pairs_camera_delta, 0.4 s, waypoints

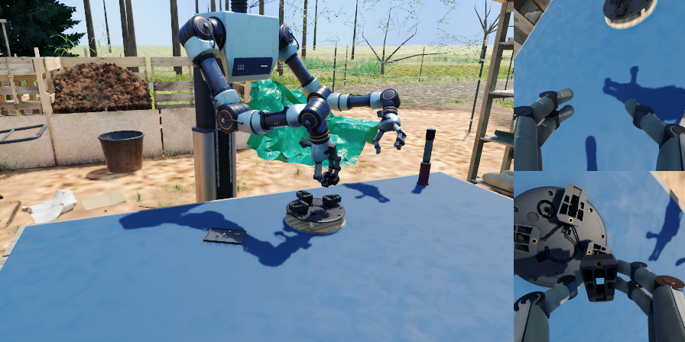R 229 20 1134, 28 78 57, 62 -60 51, 32, tips 0 -24 145, 12 26 146, -12 23 146. L 508 -91 1379, -21 88 -43, -63 21 74, 63, tips 0 41 145, 12 -40 147, -12 -39 147. Base. Camera 1289, 0 -95 -32

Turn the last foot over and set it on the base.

R: position x=-4 y=+28 z=-20 rotation rx=-6.0 ry=+5.7 rz=+12.3 grip=-15 thumb thumb_x=+0 thumb_y=+23 thumb_z=-9 index index_x=+0 index_y=-22 index_z=-7 middle middle_x=+0 middle_y=-17 middle_z=-5 | L: position x=+50 y=-19 z=+20 rotation rx=+2.2 ry=+21.2 rz=-20.0 grip=+1 thumb thumb_x=+0 thumb_y=+1 thumb_z=+0 middle middle_x=+0 middle_y=+0 middle_z=+0 | base forward=+0 left=+0 turn_left=+0.0
